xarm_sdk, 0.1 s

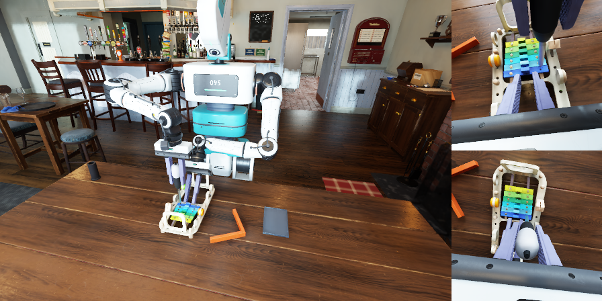R 448 -81 157, -1 0 -100, -1 -100 0, 34. L 419 -48 44, 65 -1 -76, -1 -100 0, 25. Base. Camera 1101 245 644, -88 -18 -45, -20 98 1
right.set_servo_cartesian([448.4, -81.4, 157.4, -179.9, 0.5, -0.5])
right.set_gripper_position(227)
left.set_servo_cartesian([419.4, -48.2, 43.5, 180.0, -40.3, -0.7])
left.set_gripper_position(164)
base.move(0.0, 0.0, 0.0)

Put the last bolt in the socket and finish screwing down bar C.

right.set_gripper_position(162)
left.set_servo_cartesian([420.0, -47.5, 40.6, 180.0, -40.1, -0.7])
